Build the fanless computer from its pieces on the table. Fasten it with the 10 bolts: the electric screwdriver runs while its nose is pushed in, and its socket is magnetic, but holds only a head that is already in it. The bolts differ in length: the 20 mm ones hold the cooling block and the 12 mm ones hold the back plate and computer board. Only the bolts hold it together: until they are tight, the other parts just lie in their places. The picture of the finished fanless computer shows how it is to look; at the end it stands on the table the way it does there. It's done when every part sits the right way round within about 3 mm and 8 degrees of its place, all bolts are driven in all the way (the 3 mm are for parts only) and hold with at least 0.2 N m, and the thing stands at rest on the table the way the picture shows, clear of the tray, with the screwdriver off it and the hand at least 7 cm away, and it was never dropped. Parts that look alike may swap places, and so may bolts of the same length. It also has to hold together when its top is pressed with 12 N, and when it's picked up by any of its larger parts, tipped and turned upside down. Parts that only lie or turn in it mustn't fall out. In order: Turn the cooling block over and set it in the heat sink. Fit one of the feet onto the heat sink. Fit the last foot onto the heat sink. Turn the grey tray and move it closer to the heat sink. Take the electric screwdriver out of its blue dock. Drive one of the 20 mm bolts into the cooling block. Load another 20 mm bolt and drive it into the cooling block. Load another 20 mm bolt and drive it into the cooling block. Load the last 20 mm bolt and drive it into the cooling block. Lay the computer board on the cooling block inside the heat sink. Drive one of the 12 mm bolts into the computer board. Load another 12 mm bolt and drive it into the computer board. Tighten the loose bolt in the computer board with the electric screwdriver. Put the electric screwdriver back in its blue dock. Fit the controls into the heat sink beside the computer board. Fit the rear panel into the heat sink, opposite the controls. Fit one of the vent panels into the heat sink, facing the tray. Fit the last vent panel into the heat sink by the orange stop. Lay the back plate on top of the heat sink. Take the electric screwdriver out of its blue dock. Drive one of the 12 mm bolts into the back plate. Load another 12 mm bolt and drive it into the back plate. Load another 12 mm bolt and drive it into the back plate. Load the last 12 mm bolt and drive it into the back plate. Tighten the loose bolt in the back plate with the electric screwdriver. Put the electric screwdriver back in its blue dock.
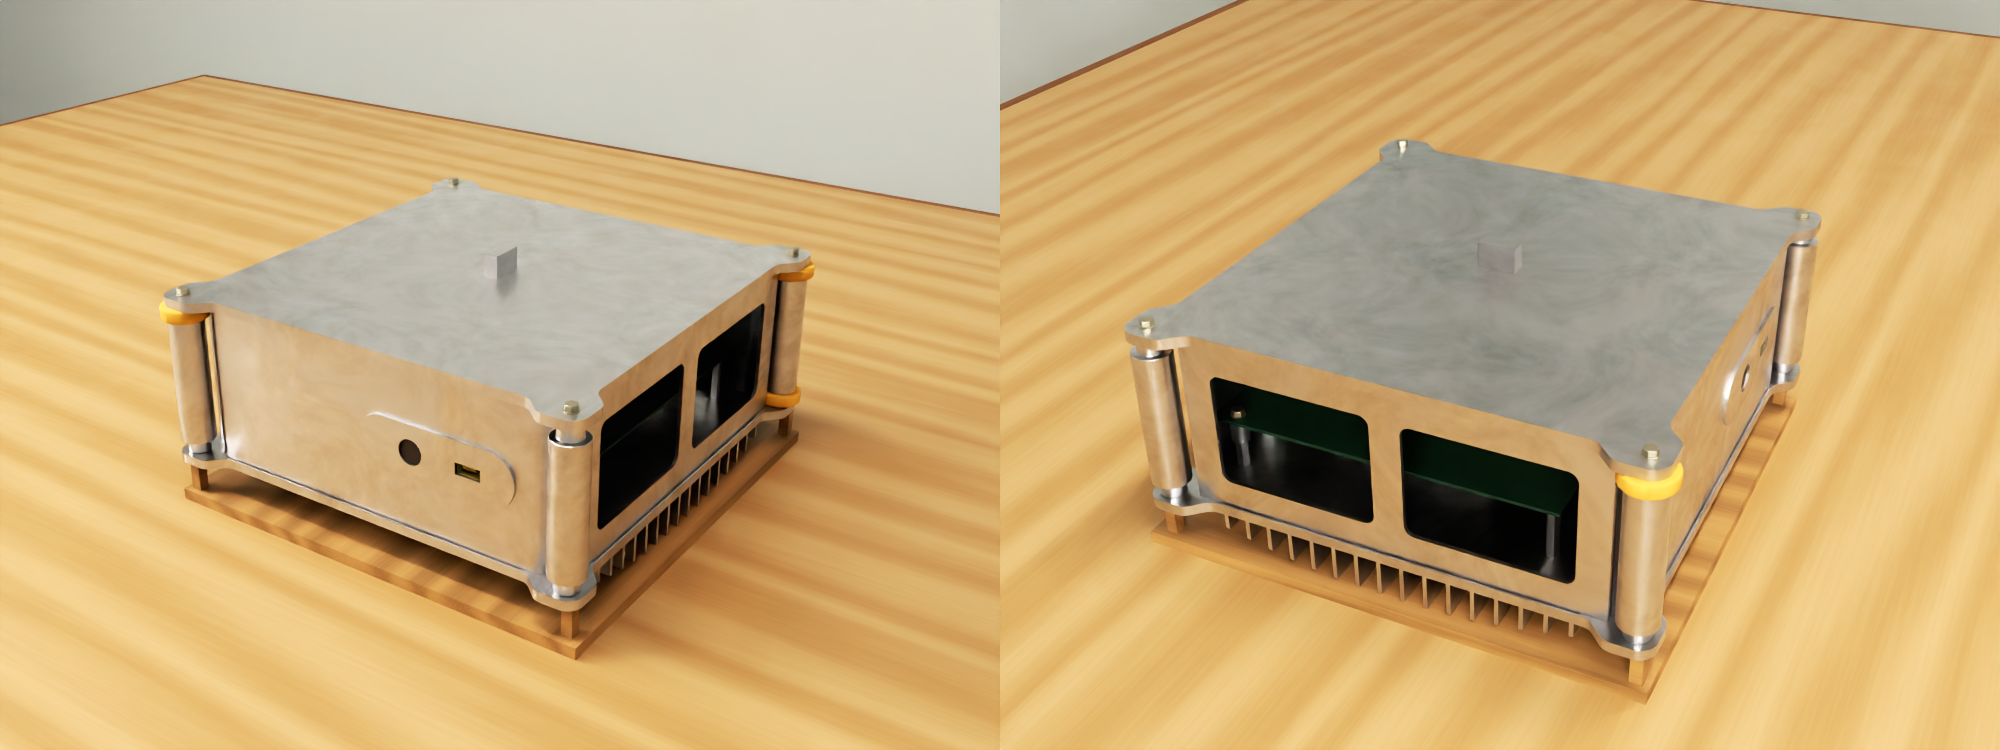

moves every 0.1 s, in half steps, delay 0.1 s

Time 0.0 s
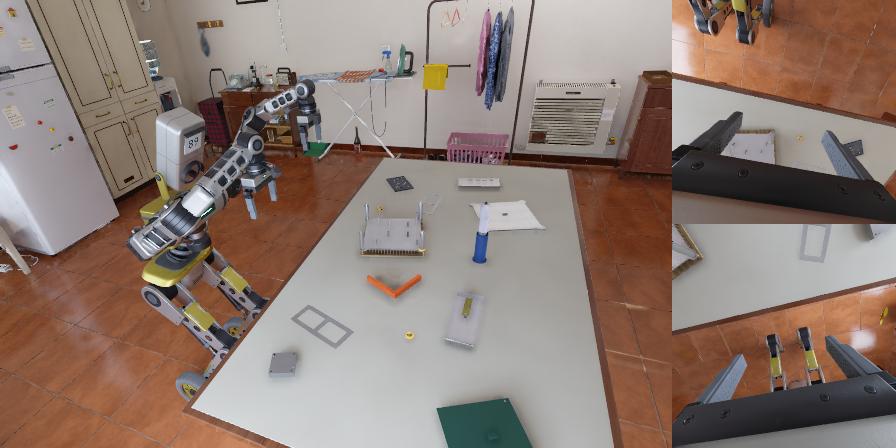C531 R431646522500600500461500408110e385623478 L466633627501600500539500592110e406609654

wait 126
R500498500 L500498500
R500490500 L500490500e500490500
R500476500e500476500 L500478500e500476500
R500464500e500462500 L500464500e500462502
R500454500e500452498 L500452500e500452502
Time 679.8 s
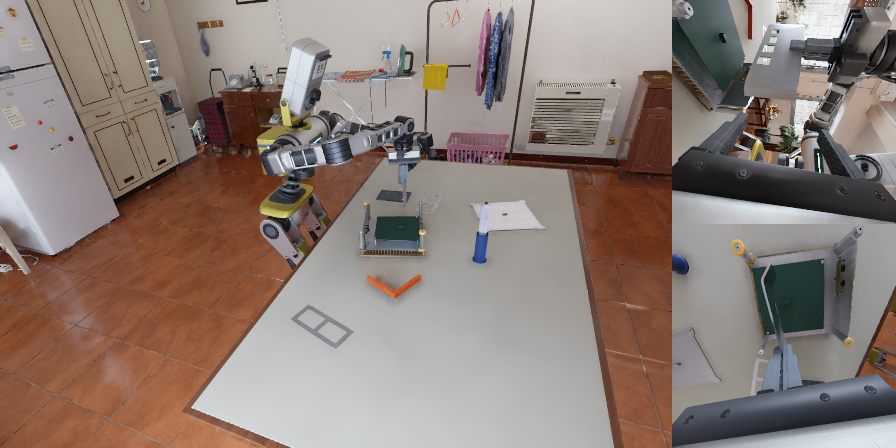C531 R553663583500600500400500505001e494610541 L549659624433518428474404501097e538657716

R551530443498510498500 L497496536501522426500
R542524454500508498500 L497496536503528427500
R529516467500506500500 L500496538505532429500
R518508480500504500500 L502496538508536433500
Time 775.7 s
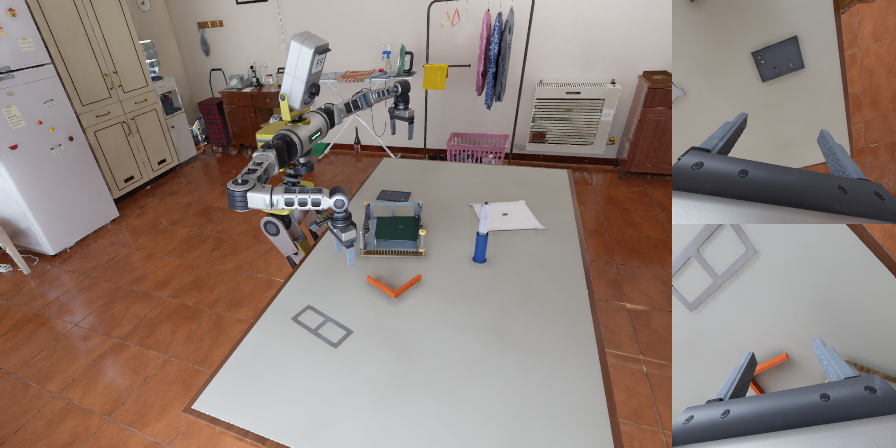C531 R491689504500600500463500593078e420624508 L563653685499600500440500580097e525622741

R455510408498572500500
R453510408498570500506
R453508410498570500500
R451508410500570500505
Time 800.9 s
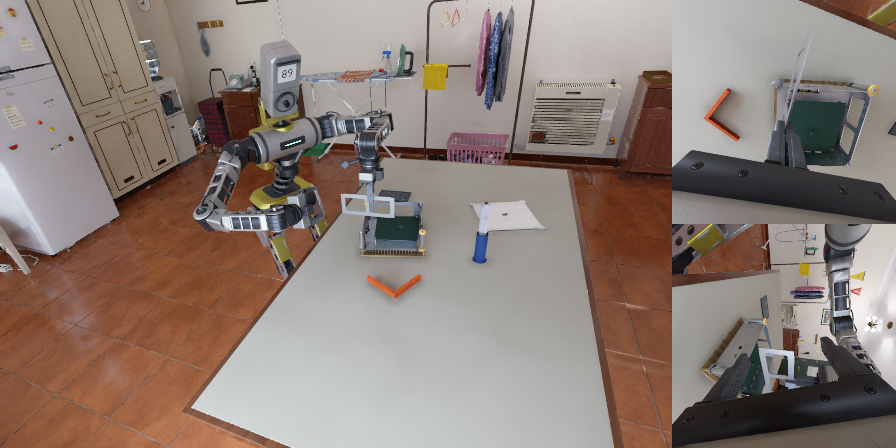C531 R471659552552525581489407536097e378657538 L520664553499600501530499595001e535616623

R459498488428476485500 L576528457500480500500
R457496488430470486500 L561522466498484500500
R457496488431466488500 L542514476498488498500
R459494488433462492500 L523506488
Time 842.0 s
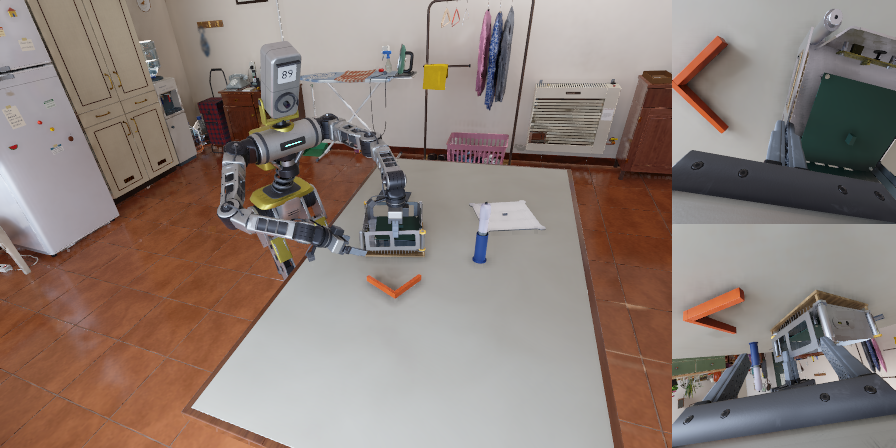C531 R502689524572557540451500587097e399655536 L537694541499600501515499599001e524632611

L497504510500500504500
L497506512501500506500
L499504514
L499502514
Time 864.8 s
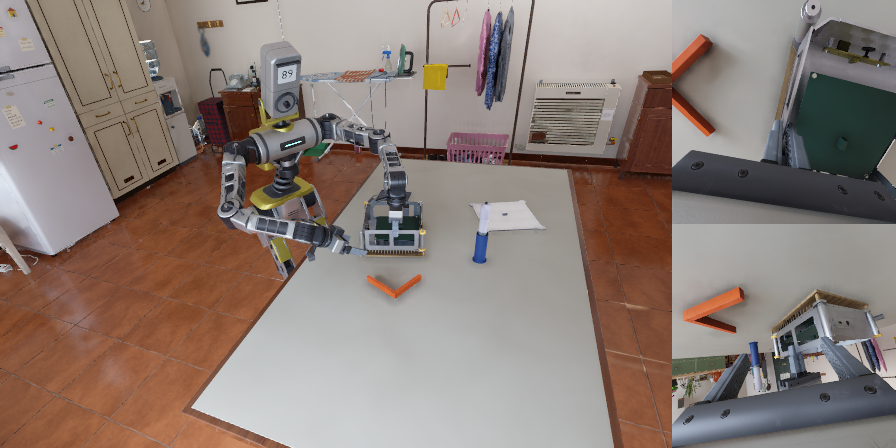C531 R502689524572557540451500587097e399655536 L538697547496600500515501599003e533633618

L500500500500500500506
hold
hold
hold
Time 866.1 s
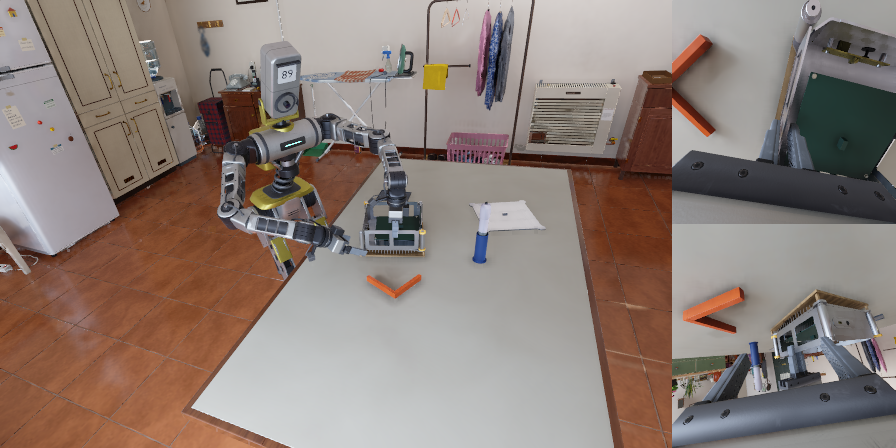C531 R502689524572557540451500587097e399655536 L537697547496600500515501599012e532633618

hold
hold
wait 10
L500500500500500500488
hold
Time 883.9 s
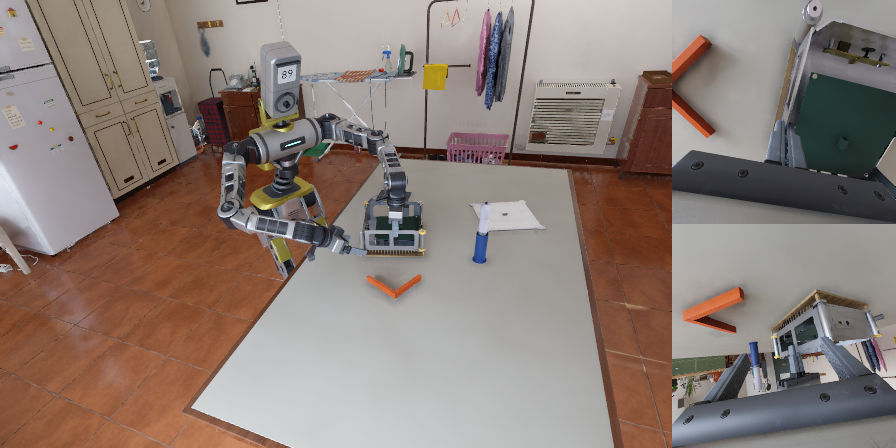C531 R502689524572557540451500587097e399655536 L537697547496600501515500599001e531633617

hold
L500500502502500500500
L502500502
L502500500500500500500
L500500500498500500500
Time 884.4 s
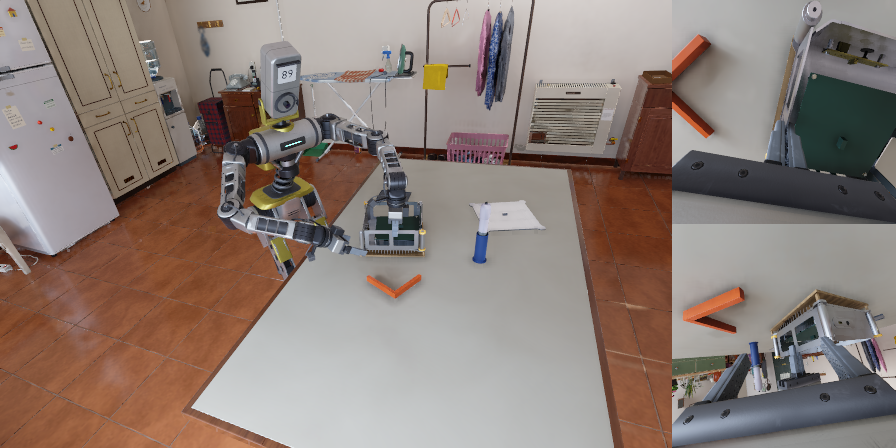C531 R502689524572557540451500587097e399655536 L537697547496600502515499599001e531633617

hold
L500500498498500500500
L500502498500500500514
L500502500500500500505
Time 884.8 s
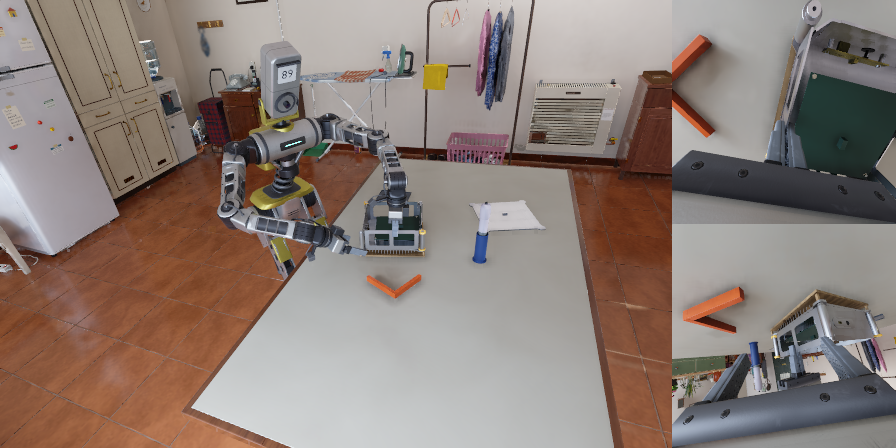C531 R502689524572557540451500587097e399655536 L537697547496600501515500599001e531633617

hold
hold
L500500500500500500507
L500500500
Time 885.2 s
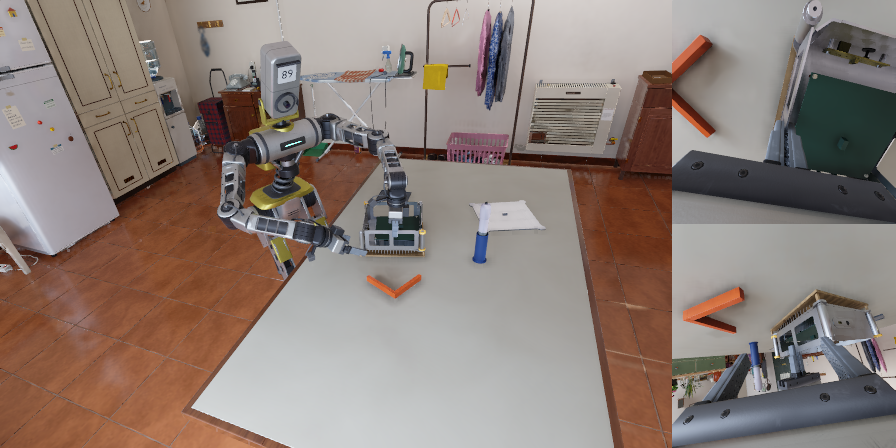C531 R502689524572557540451500587097e399655536 L537697547495600501515500599003e531633617

hold
hold
hold
hold
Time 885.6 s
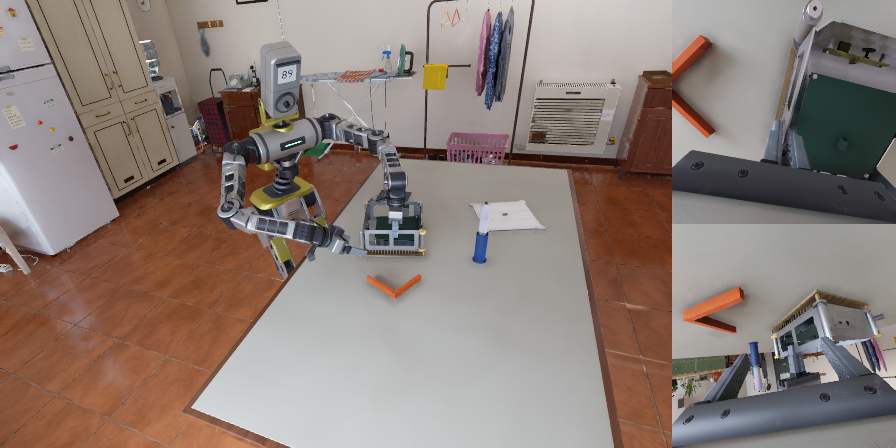C531 R502689524572557540451500587097e399655536 L537697547495600501515500599007e531633617

L500500500500500500505
hold
hold
hold
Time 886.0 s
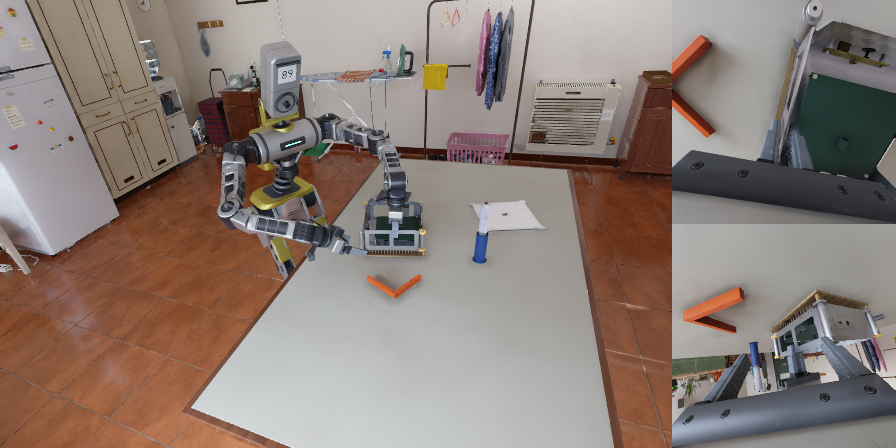C531 R502689524572557540451500587097e399655536 L537697547495600501515500599012e531633617

hold
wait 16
L500500500500500500488
hold
hold
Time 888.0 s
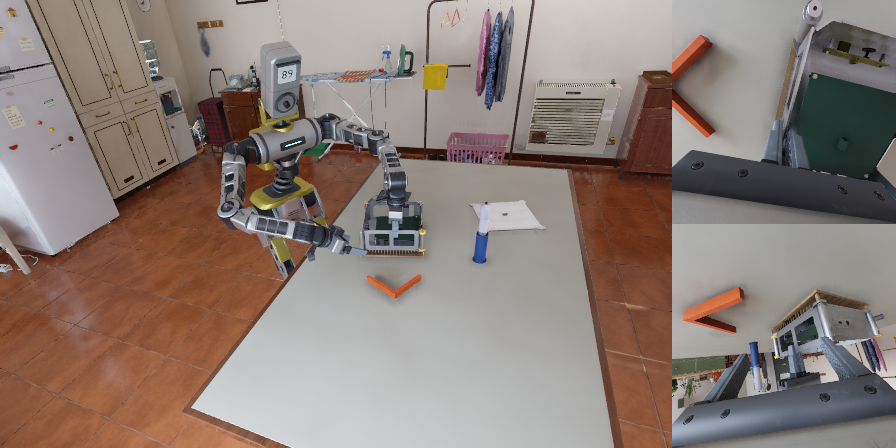C531 R502689524572557540451500587097e399655536 L537697547495600501515500599001e531633617

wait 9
L498500500
L498502502
L498502502502500500500
L498502502
L500502502
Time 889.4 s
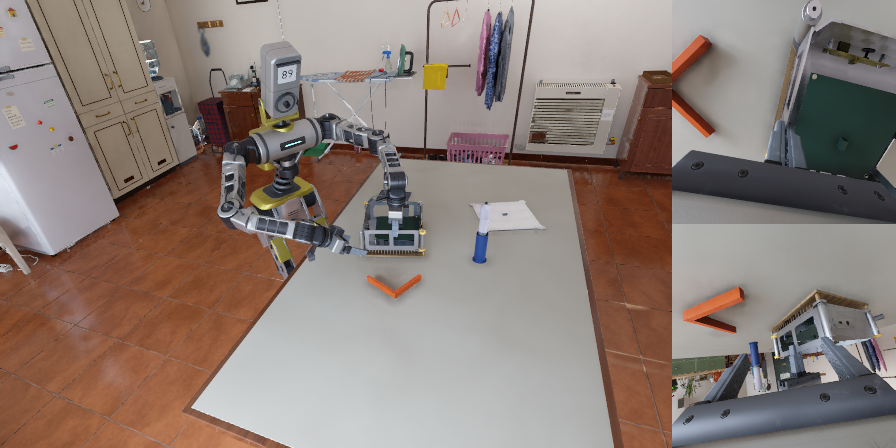C531 R502689524572557540451500587097e399655536 L537697547496600501515500599001e531633617

L502502502
L502502500
L500502500498500500500
hold
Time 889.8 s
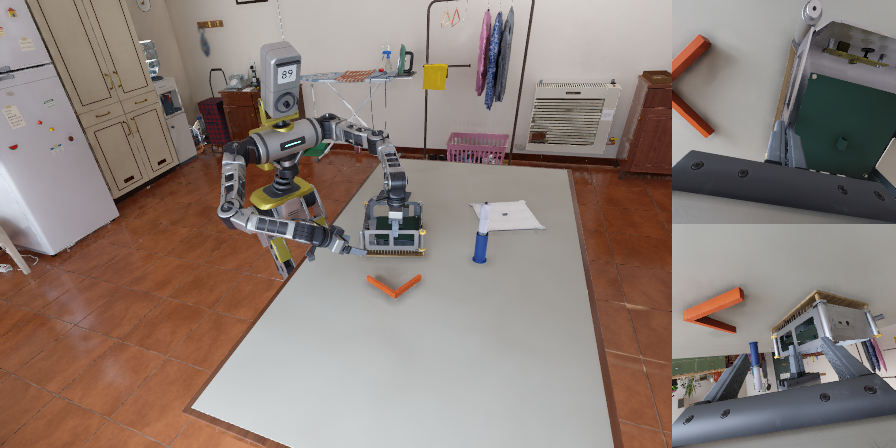C531 R502689524572557540451500587097e399655536 L537697547496600501515500599001e531633617

L500502500498500500514
L500502500500500500505
hold
L500500500
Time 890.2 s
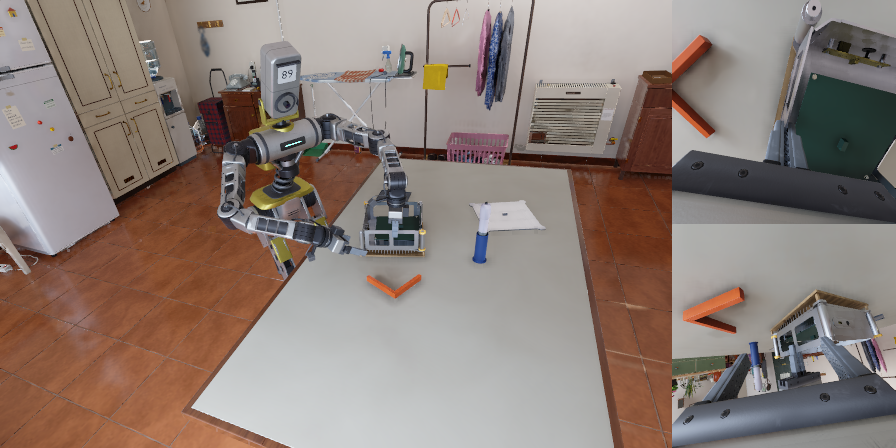C531 R502689524572557540451500587097e399655536 L537697547495600500515501599003e532633618

L500500500500500500506
hold
hold
hold
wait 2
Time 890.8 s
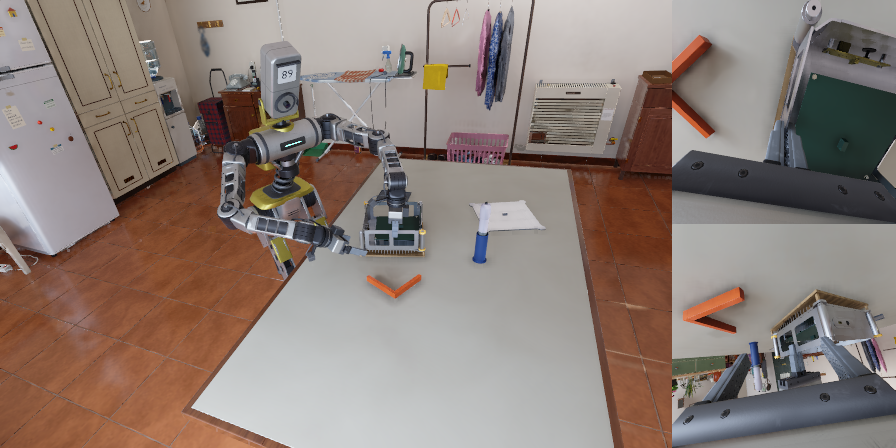C531 R502689524572557540451500587097e399655536 L537697547495600500515501599007e532633618

L500500500500500500505
hold
hold
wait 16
L500500500500500500488
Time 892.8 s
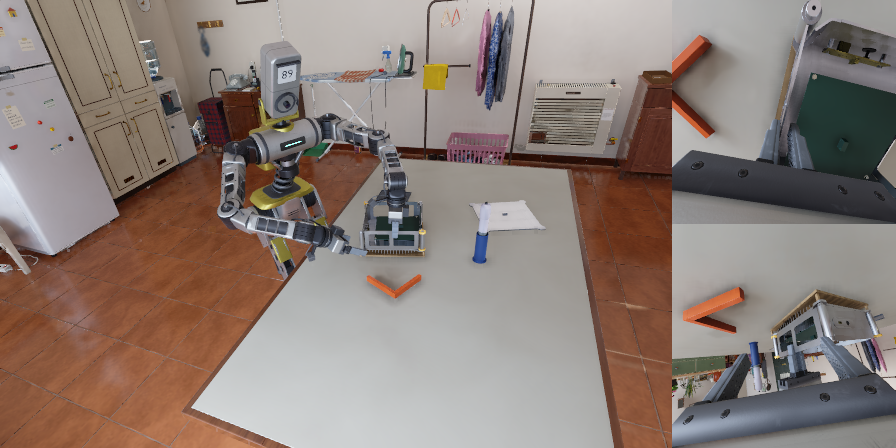C531 R502689524572557540451500587097e399655536 L537697547495600500515501599012e532633618

hold
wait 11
L498500500
L498500502502500500500
hold
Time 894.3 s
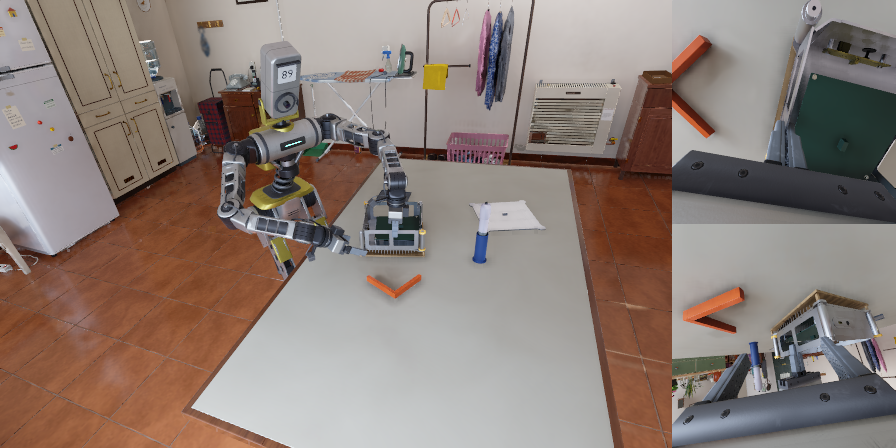C531 R502689524572557540451500587097e399655536 L537697547495600500515501599001e532633618

L500498500
L502498500
hold
L500500500498500500500
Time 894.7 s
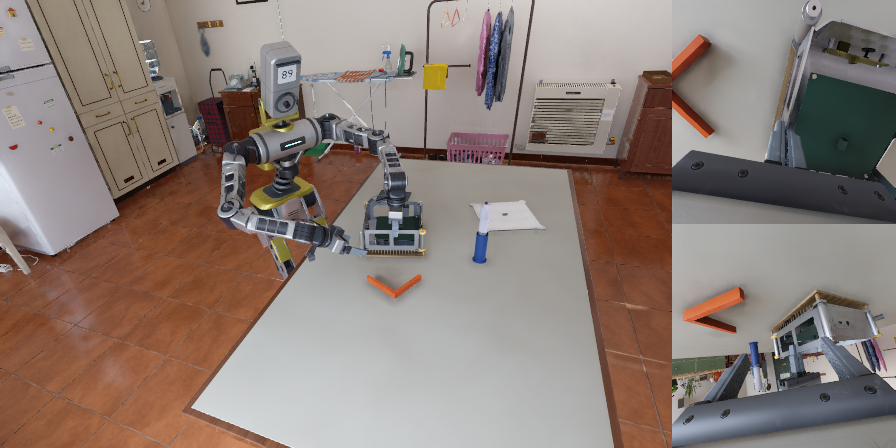C531 R502689524572557540451500587097e399655536 L537697547495600501515500599001e532633618

hold
L500500500498500500500
L500500500500500500515
L500500500500500500505
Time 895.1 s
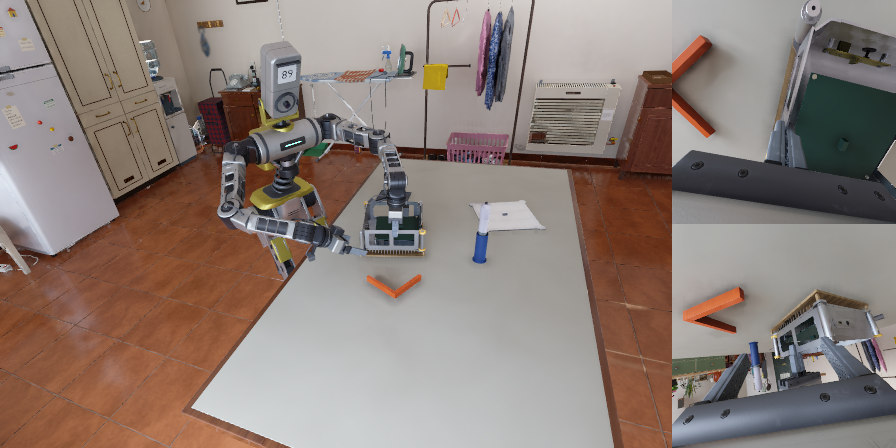C531 R502689524572557540451500587097e399655536 L537697547495600500515501599001e532633618

hold
hold
L500500500500500500506
hold
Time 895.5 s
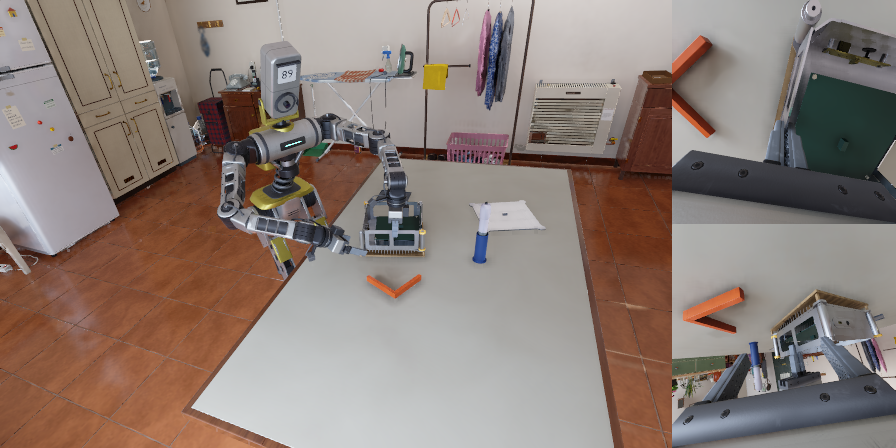C531 R502689524572557540451500587097e399655536 L537697547495600500515501599003e532633618

hold
hold
hold
hold
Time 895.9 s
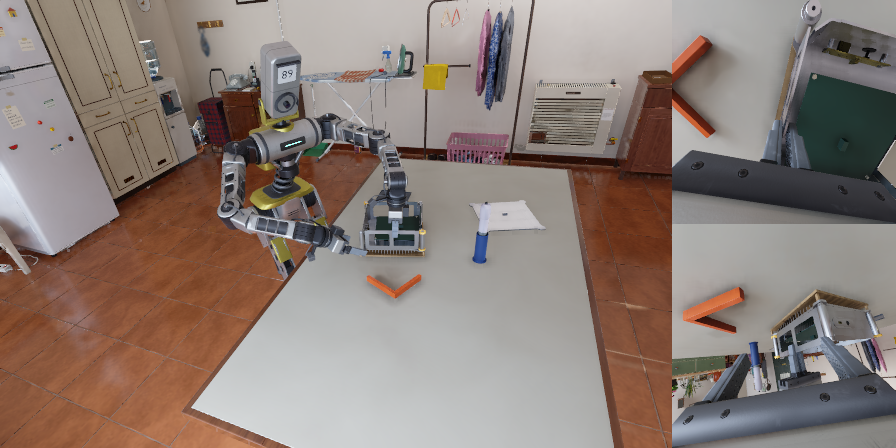C531 R502689524572557540451500587097e399655536 L537697547495600500515501599007e532633618

L500500500500500500505
hold
hold
hold
hold
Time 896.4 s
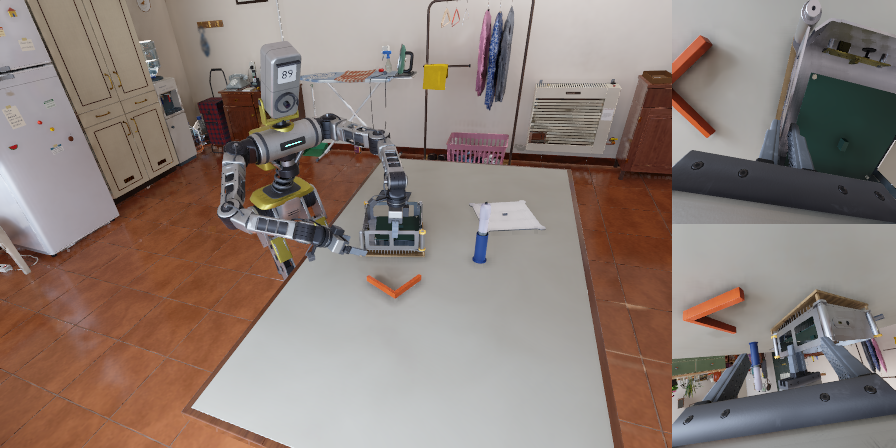C531 R502689524572557540451500587097e399655536 L537697547495600500515501599012e532633618

hold
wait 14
L500500500500500500488
hold
hold
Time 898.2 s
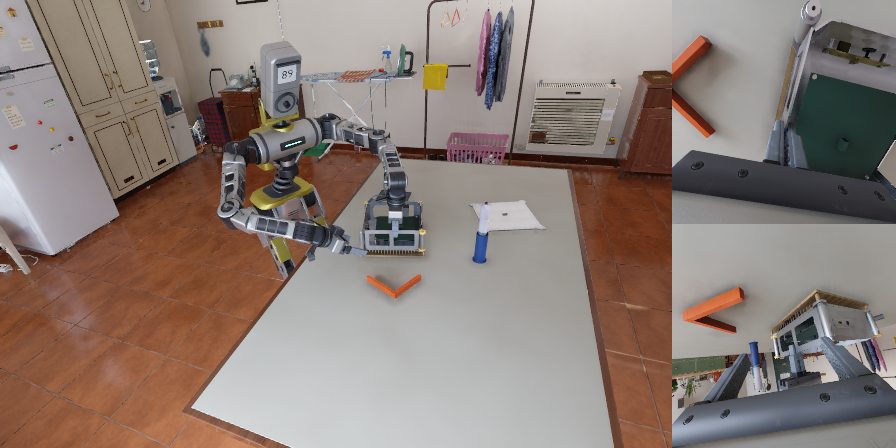C531 R502689524572557540451500587097e399655536 L537697547495600500515501599004e532633618

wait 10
L500496500
L500492502
L500490502
hold
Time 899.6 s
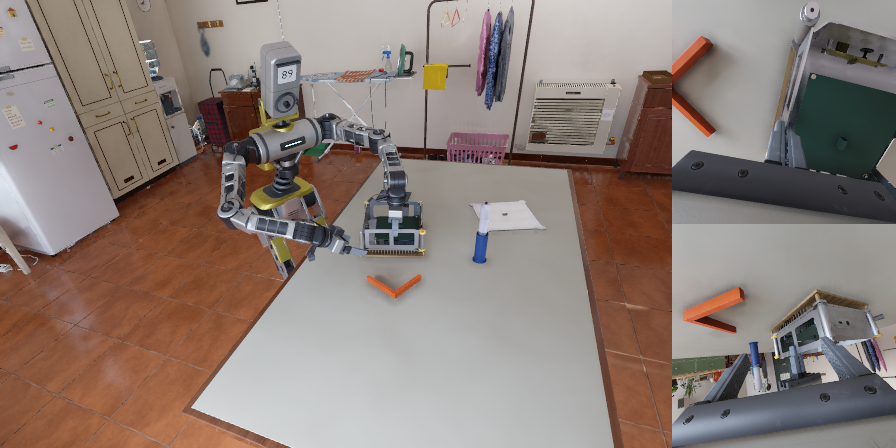C531 R502689524572557540451500587097e399655536 L537696547495600500515501599001e533633618

L498496500
hold
hold
hold
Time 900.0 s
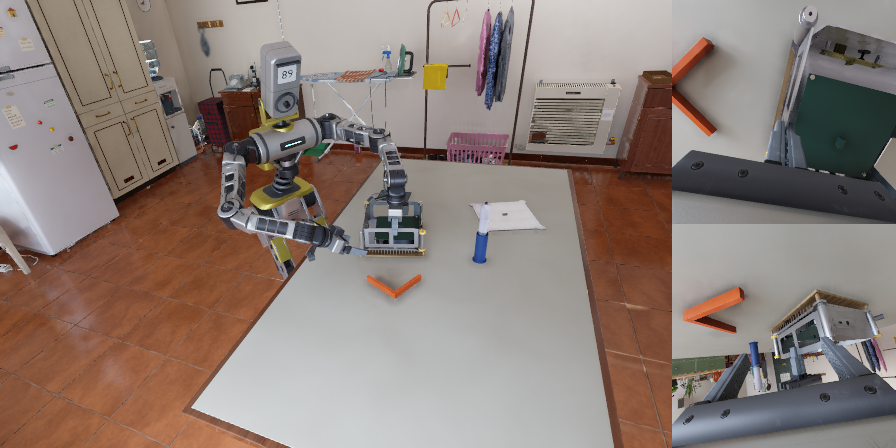C531 R502689524572557540451500587097e399655536 L537696547495600500515501599001e533632619

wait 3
L500504496
L497506494502500500500
L498506496
L500506498
L502506498
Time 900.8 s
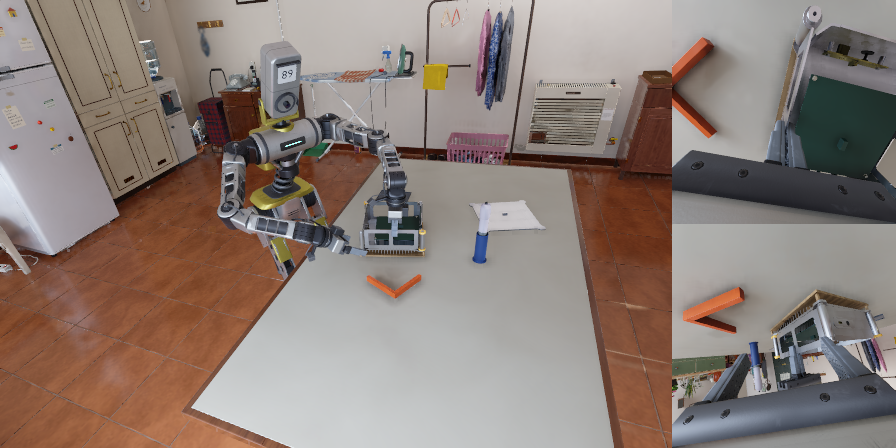C531 R502689524572557540451500587097e399655536 L537697546495600501515500599001e531633617

L500504498
L500506500
hold
hold
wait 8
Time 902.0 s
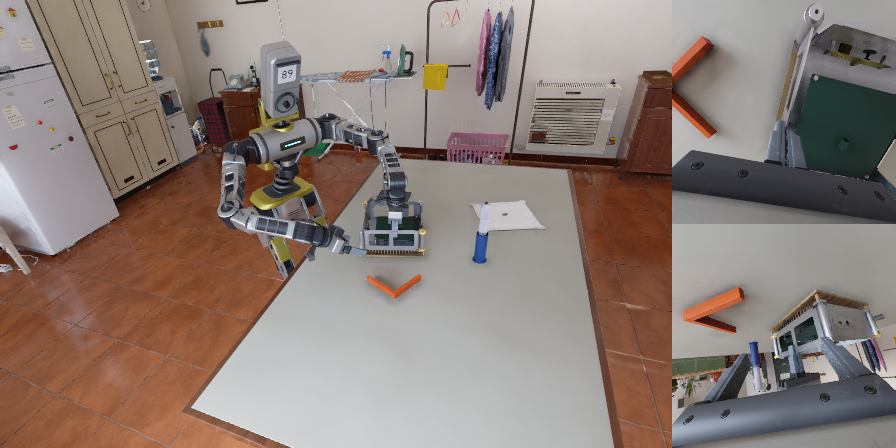C531 R502689524572557540451500587097e399655536 L537697546495600501515500599001e531633617

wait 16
L500504500
L500500500
L502496500500500498500
hold
L502500500500500498500
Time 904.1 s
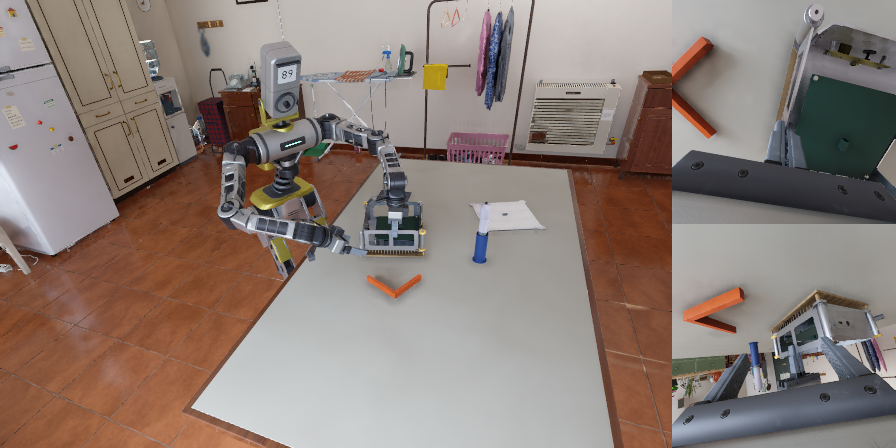C531 R502689524572557540451500587097e399655536 L537697546496600501515500599001e531633617

L500502500500500498500
L498502500
hold
L498504502500502498500
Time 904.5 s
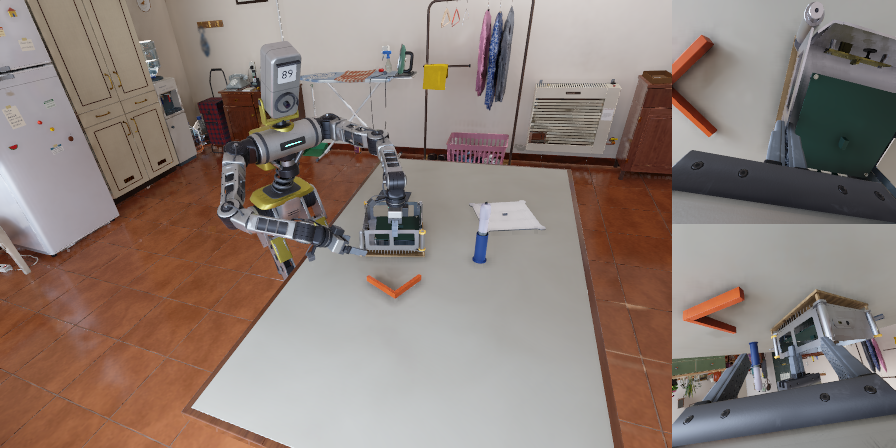C531 R502689524572557540451500587097e399655536 L537697546497600500515500599001e531633617

hold
L500504502
L500506502502500500500
hold
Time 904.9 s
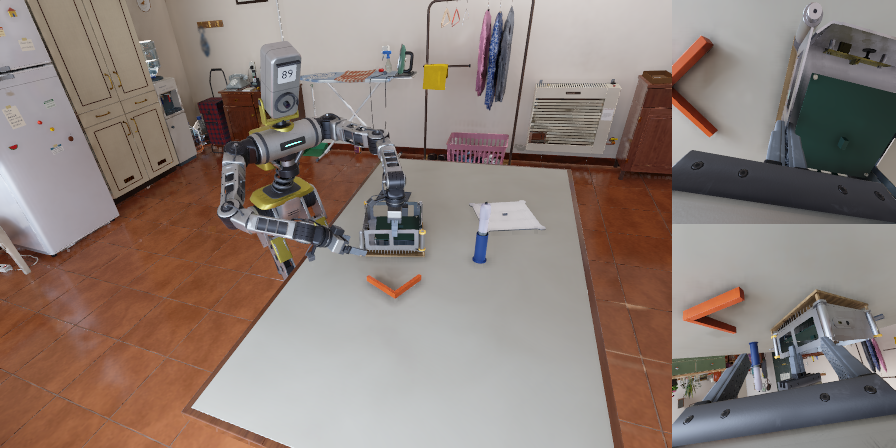C531 R502689524572557540451500587097e399655536 L537697546497600500516500599001e532633618

hold
L498506502502500500500
L496506502
L494508501
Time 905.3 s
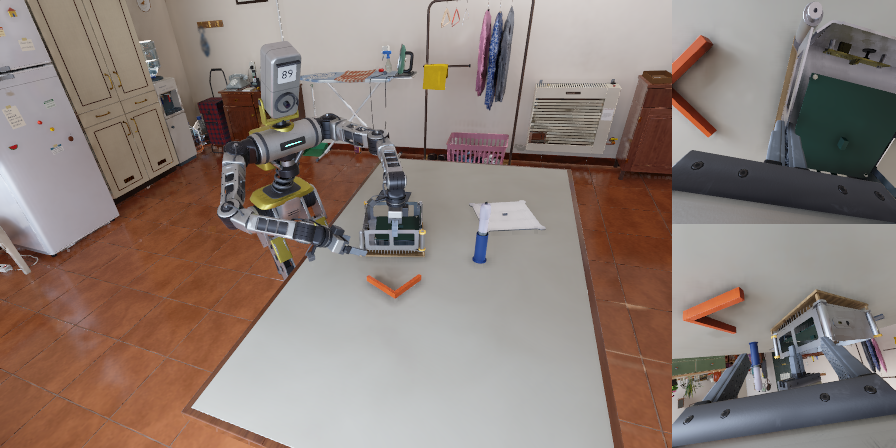C531 R502689524572557540451500587097e399655536 L537697547496600501515500599001e531633617

L494508501502502502500
hold
L494508501500502502500
hold
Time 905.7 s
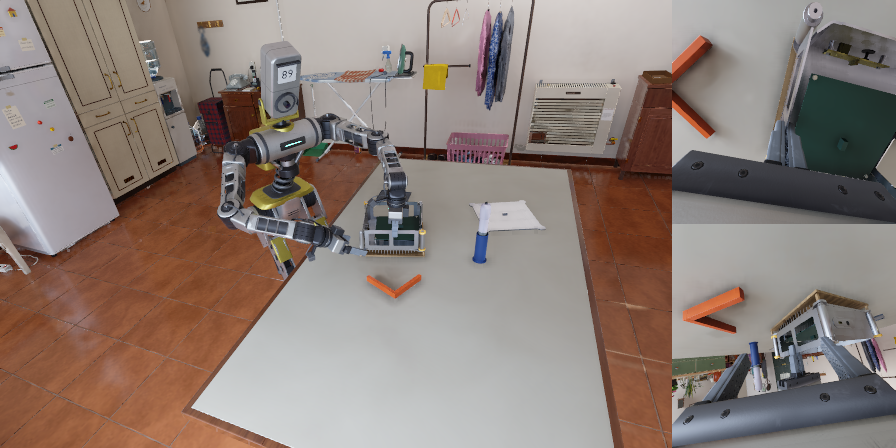C531 R502689524572557540451500587097e399655536 L537697547495600501515499599001e531633617

L500506500500500500500
L502506500
hold
hold
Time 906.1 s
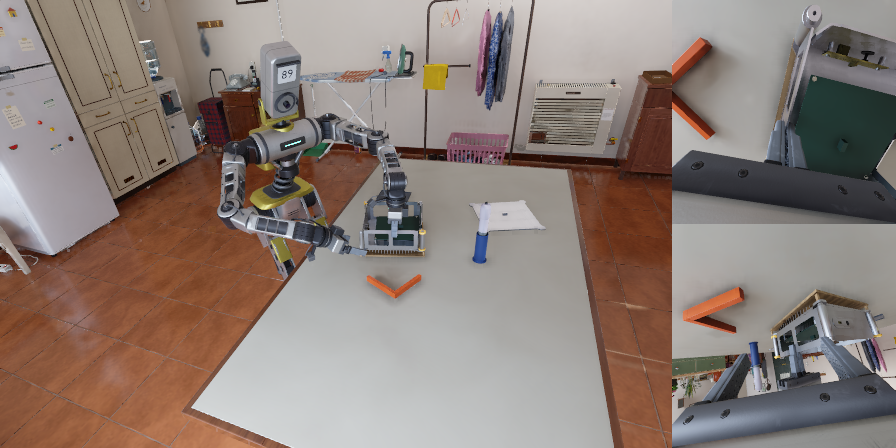C531 R502689524572557540451500587097e399655536 L537697547495600501515500599001e531633617

hold
hold
hold
hold
L504506500
hold
hold
hold
hold
hold
L502506500
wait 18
L502502498
L504496496500502498500
hold
L502498496498502498500
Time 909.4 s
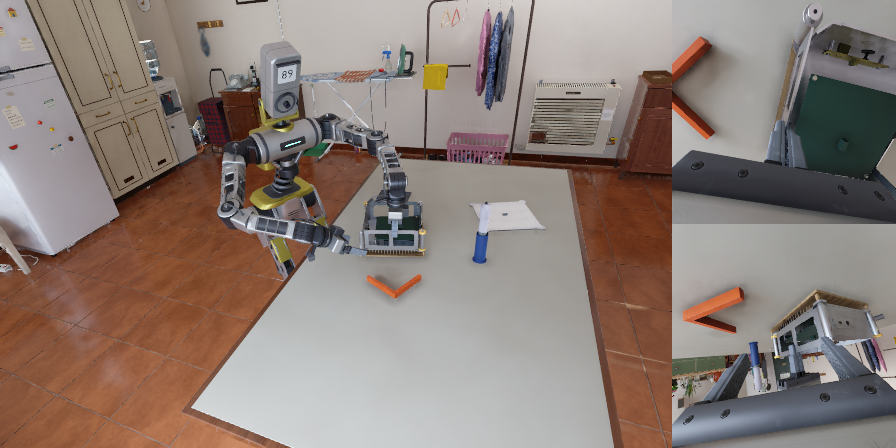C531 R502689524572557540451500587097e399655536 L537697546495600502516499599001e530633616

L500500500
L500502502500500498500
hold
L502502502
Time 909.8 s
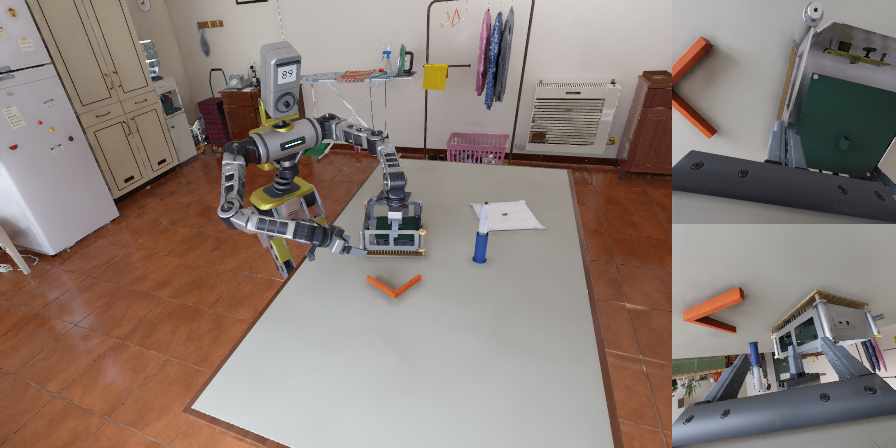C531 R502689524572557540451500587097e399655536 L537697546496600501516500599001e531633617

hold
hold
L500500500
L498500502
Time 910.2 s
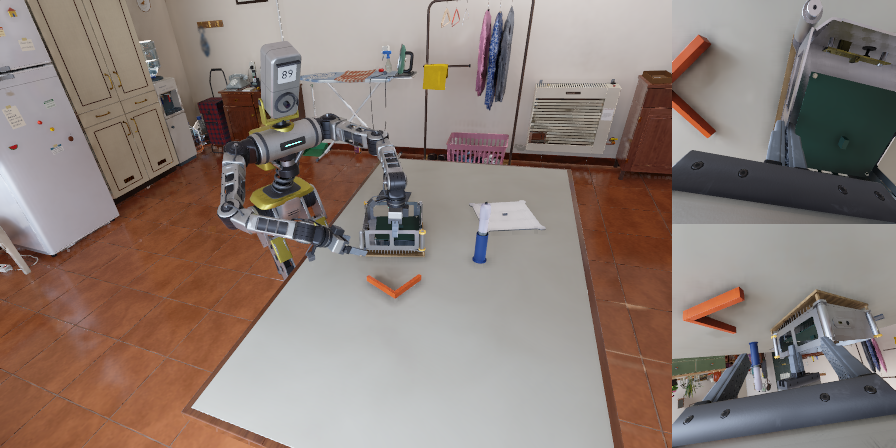C531 R502689524572557540451500587097e399655536 L537697547497600501516499599001e531633617

hold
L496502500
L496504500502500502500
hold
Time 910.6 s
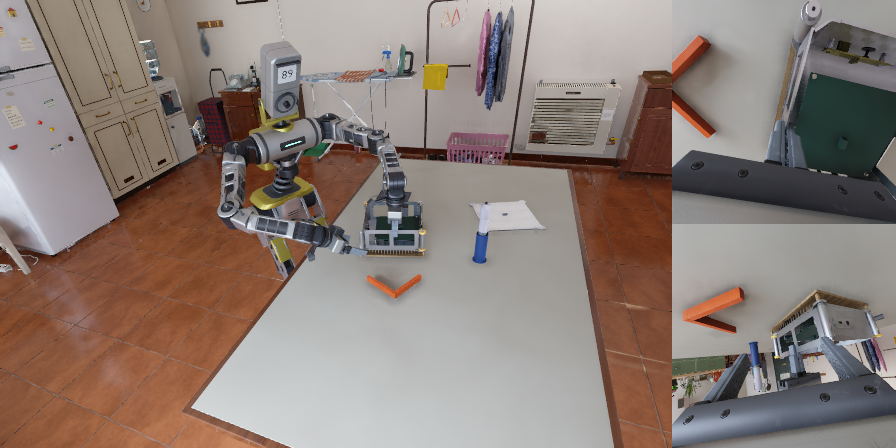C531 R502689524572557540451500587097e399655536 L537697547497600501516500599001e531633617

L494506501500500502500
L494506501500500502500
L494506499500502502500
hold
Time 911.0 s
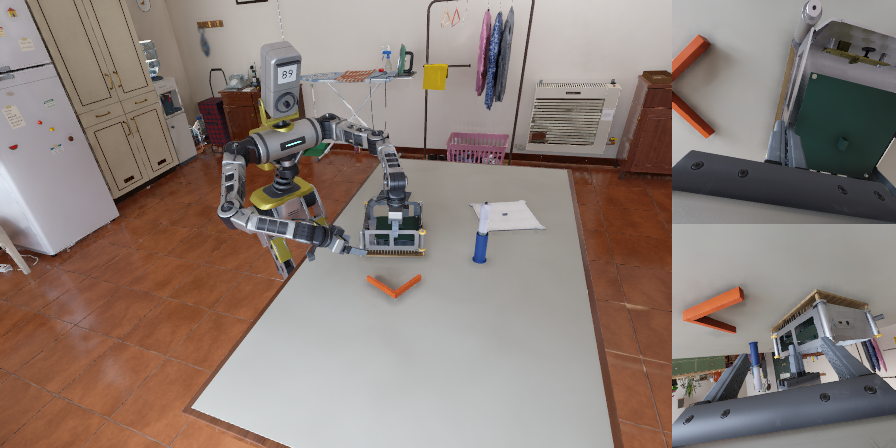C531 R502689524572557540451500587097e400655536 L537697547496600501516499599001e531633617

L496506498
L496506500500500502500
L498506500
hold
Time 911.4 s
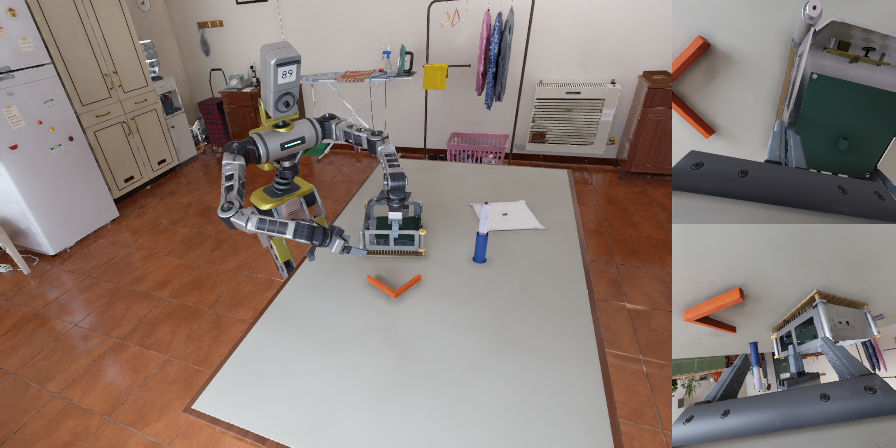C531 R502689524572557540451500587097e399655536 L537697547496600501516499599001e531633617

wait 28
L498504500
L496502500500500500500
L496502502502498500500
hold
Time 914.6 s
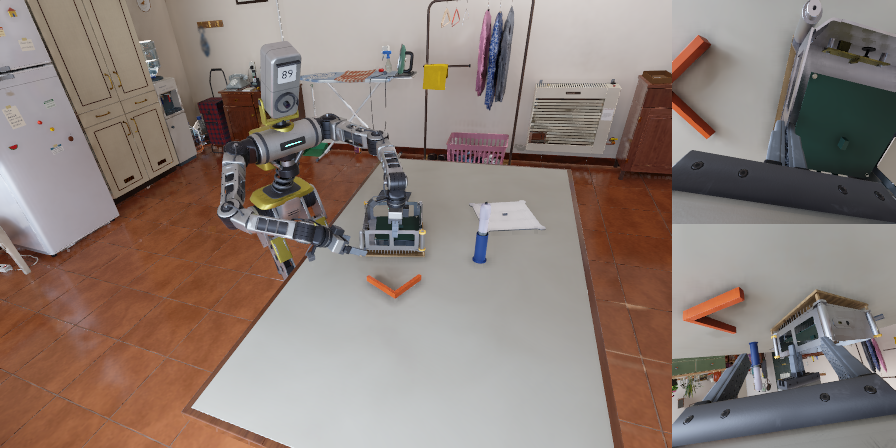C531 R502689524572557540451500587097e399655536 L537697547496600501516499599001e531633617

L498502500
L500502500
hold
L498500500498500500500
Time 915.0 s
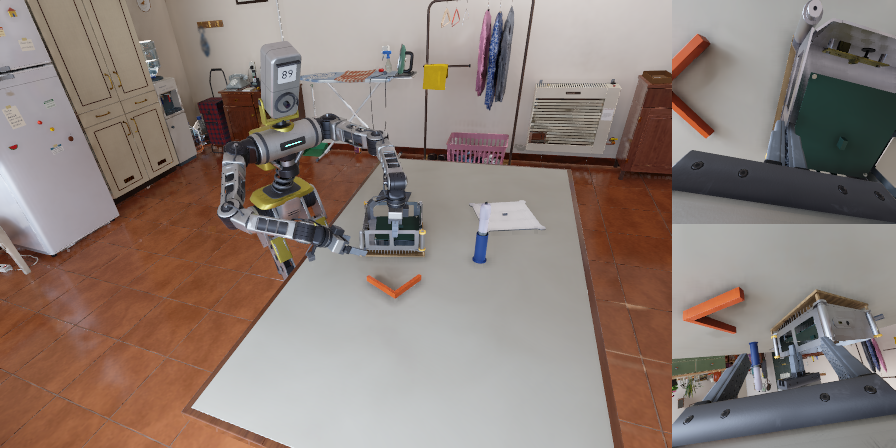C531 R502689524572557540451500587097e399655536 L537697547496600502515499599001e530633617

hold
L500500500498500500500
L500500498500500502514
L500500498500500500505
